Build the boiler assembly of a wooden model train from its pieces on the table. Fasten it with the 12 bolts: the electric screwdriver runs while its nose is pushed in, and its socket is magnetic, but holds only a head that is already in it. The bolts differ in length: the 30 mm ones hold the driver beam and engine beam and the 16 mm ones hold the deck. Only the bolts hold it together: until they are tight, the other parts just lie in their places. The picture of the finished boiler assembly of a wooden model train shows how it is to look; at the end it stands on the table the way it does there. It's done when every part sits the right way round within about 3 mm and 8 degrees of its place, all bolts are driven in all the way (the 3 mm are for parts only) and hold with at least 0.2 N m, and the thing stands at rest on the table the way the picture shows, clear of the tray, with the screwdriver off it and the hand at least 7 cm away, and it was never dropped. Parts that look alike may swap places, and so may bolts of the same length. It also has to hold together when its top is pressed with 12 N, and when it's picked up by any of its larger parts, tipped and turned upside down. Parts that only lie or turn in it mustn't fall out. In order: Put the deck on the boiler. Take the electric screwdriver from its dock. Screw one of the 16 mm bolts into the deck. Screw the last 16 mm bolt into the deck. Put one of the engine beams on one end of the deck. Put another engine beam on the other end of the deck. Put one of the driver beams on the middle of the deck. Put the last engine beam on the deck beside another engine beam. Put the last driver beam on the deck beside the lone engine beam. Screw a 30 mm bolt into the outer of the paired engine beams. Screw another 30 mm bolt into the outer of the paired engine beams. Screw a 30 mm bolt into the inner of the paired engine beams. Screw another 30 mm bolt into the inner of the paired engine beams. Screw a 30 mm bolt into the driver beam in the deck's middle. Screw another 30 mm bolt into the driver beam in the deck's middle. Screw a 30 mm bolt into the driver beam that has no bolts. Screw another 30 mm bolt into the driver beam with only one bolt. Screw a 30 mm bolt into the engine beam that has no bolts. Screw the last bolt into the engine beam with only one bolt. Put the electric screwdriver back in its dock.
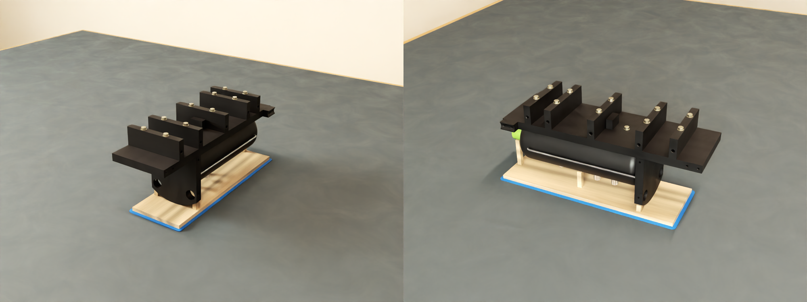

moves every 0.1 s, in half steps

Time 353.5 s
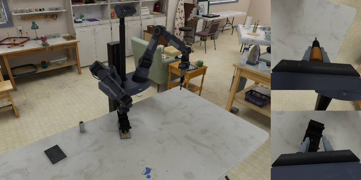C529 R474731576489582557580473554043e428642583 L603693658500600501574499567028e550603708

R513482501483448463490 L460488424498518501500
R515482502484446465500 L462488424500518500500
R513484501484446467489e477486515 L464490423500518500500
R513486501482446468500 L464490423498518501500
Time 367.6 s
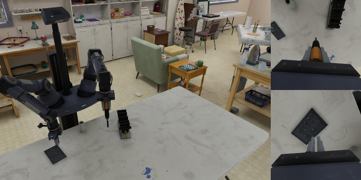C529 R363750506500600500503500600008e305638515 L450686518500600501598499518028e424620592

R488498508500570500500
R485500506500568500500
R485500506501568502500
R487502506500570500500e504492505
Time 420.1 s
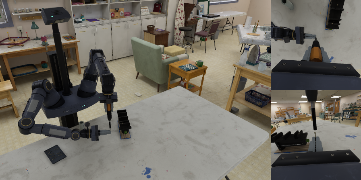C529 R453735521598506519519501402002e321709506 L453691520499600501598500518028e427621593

hold
hold
hold
L499496504
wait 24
L499502502
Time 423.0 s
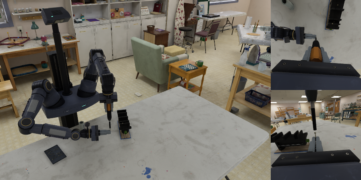C529 R453736521598506519519501402002e321709506 L453691520499600501598500519028e426621593

L501506504
L501506504
L501502504
L499500502
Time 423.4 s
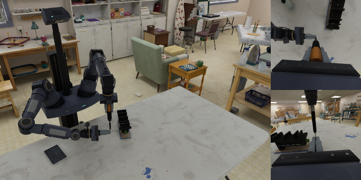C529 R453736521598506519519501402002e321709506 L454692520499600501598500519028e427621593

L499500502
L499500502500482500500
L501498504500458500500
L499498504500434500500
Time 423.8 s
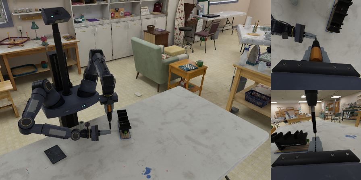C529 R453736521598506519519501402002e321709506 L454693520499600501592501539028e426621593

L499498504500414500500
L499498502500404500500
L499498502500402500500
L499498502500400500500
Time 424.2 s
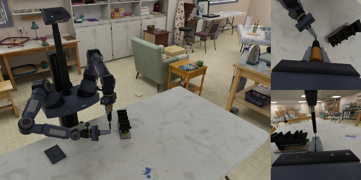C529 R453736521598506519519501402002e321709506 L454693521499600501542500591028e422621591

L497498505498400501500
L497500505498398501500
L497498503500398500500
R501498502 L499498502500402500500
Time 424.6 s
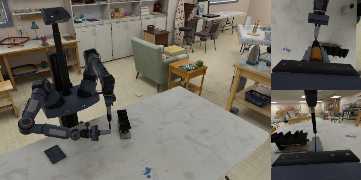C529 R453736521598506519519501402001e321709506 L453693521500600500468500595028e417621590

L499498502500400500500
L499498504500398500500e472508483
L499498502500402500500
L499498502499408498500
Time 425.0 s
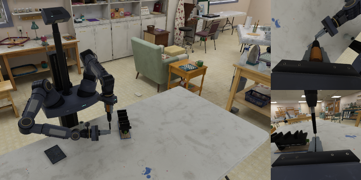C529 R454735521598506519519500402001e321708506 L453693521500600500411500546028e412622587

L501498502500418500500
L501498504500440500500
L501498504499462498500
L499496502499484498500
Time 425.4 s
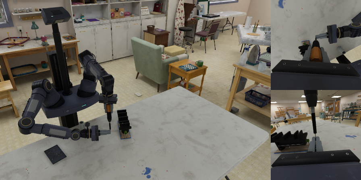C529 R454735521598506519519501402002e322708506 L453693521500600500400500509028e409623586

hold
R499498502 L501496502500498500500
L501494502
L501494502499500498500
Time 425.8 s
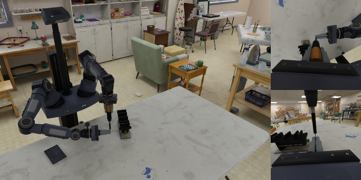C529 R454735521598506519519501402002e321708506 L453693521500600501400500507028e409623585

hold
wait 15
R499500502500500500515 L501496502
R499500502500500500507 L501498502
L501500504
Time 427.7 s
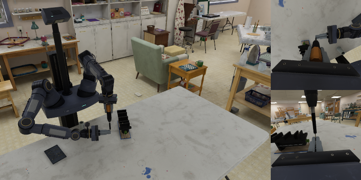C529 R454735521598506518518501402002e321709506 L453693521500600501400500508028e409623585

hold
hold
hold
L499498502
hold
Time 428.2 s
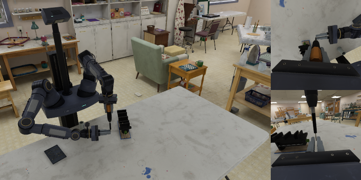C529 R453735521598506519519501402007e321709506 L453693521501600500400501508028e409623585

hold
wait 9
R496498501 L501494504500504500500
R490498501 L504488507500510500500
R474500497497500505500 L511482516500522500500
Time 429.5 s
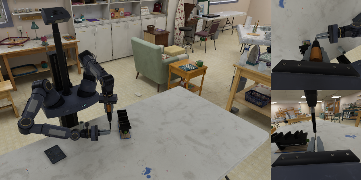C529 R452735521598506519519501402007e320708506 L454693521501600501401501511028e409623586

R456506490493500510500 L520478526500536500500
R435512485489498520500 L531476535500548500500
R420520481485496529500 L539476543501556502500
R410526476481496537500 L546480551501562502500
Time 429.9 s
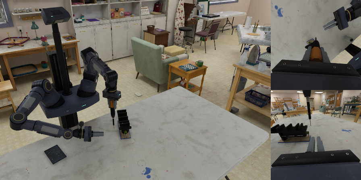C529 R439738517596521519520496402007e311694503 L460688528500600501410500544028e414618591

R407530472477494542500 L550486559500566500500
R403528472475492544500 L552492560500566500500
R401528472476492546500 L554496559500566500500
R400528470478492546500 L551504554500564500500
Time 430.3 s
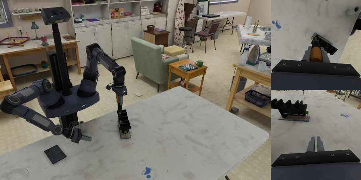C529 R418745511583553516528486405007e310662504 L471687540500600501443500582028e422614600

R395526467480490545500 L547510549501562502500
R391526469480488547500 L538516539501556502500
R393528468480486547500 L527520530500546500500
R395528467482486547500 L514520521500532500500
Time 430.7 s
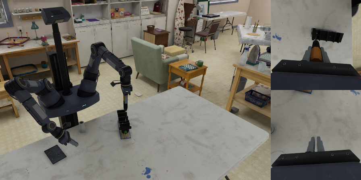C529 R395751503559580512541483410007e321638514 L480691549499600501481499598028e429613606

R393526466482484547500 L508518512500518500500
R390522465483484549500 L504510505500508500500
R393520468486484548500 L501504502
R398518469488484547500
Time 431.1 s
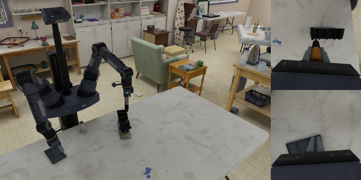C529 R371757496527596506556489417007e335630521 L481694550499600501490499600028e430613606

R409516472489486543500
R428512479491488534500
R452508486494492523500
R471506494496496514500
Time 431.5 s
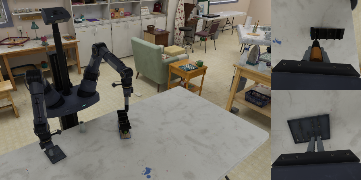C529 R356760490503600501564499423007e345631524 L481694550499600501490499599028e430613606

R487502498498498507500
hold
hold
hold
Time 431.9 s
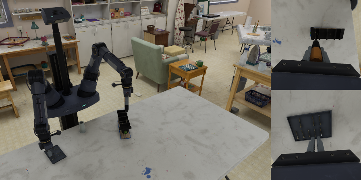C529 R354760490500600500564500423007e347631524 L481694550499600501490499599028e430613606

hold
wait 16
R501504504
R502510506 L500498500
R500514506
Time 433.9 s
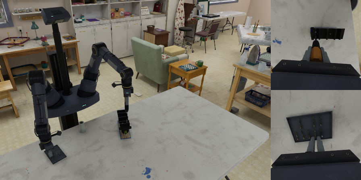C529 R354762491500600500564500424007e347632524 L481694550499600501490499599028e430614606

R500518506500498500500 L498498501
R500516506 L498500501
R501510504
R501506502 L499500502
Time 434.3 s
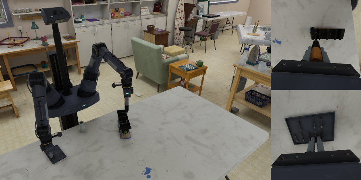C529 R355765491500600500565500424007e348634522 L481695550499600501490499599028e430614605

R499504502 L499502502
R498504501 L499502502
R500504500 L499502502
R501502502
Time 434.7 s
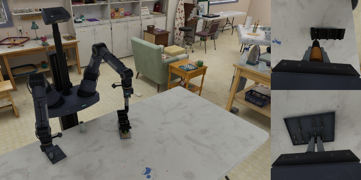C529 R355766491500600500565500424007e348635522 L481696550499600501490499599028e431614605

R499500502
hold
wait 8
R499500502500500500493 L499500502
L499504502
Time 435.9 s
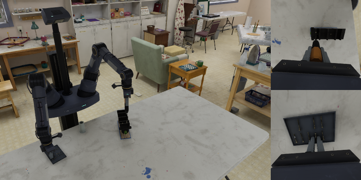C529 R354766491500600500565500424007e348636522 L481696550499600501490499599028e431614605

L499508502
L501514502
L501514502
L501512502
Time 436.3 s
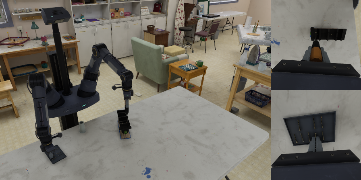C529 R354766491500600501565501424002e348636522 L482700550499600501490499599028e431615604

L501506502
L499502502
L499500502
hold
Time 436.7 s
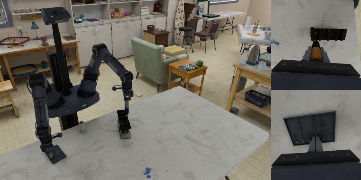C529 R354766491500600501565500424002e348636522 L481701550499600501490499599028e431615604

L498498501
hold
hold
L501498502498500499500
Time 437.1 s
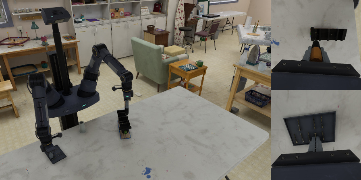C529 R354766491500600501565501424002e348636522 L481701550499600501490499599028e431615604

hold
hold
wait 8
R500496500
R500492500 L498502501
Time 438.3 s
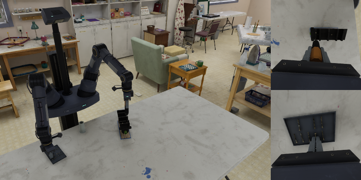C529 R354766491500600501565501424002e348636522 L481701550499600501490499599028e431615604

R505486503501502496500 L498504501
R512478505502504487500 L499508502
R526472509506508476500 L501508502
R544466515509512464500
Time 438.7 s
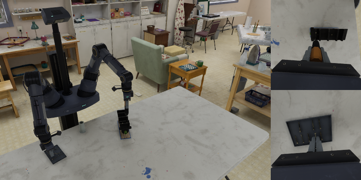C529 R358762492510599503562496422002e341632521 L481702550500600501490499599028e431615604

R564462519512516453500 L500506500
R581458523516518446500
R594456525520520440500
R599456528521518442500
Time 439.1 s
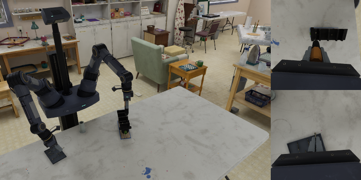C529 R374754497547588510547485413002e319633517 L481702550500600501490499599028e431615603

R602456529523516442500 L501506502
R604458531525516441500e417588463
R604460529525514443500 L501506502
R601460532526512445500
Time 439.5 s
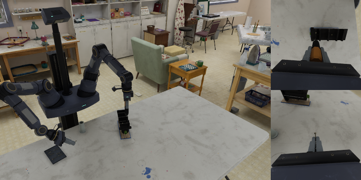C529 R397745503580558516530486406002e303650510 L481702550500600501490499599028e431616604

R597462533528510444500
R597462533528508446500 L501506502
R596466531526506453500
R597472535520504461500
